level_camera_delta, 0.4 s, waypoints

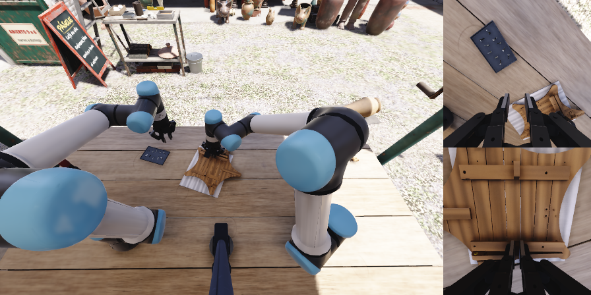R -48 797 532, -4 100 -1, -94 -4 33, 7. L -275 665 544, -1 100 0, 76 1 65, 26. Camera 855, 0 81 59, 100 0 0

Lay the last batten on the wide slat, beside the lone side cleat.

R500502501501500499494 L500500500
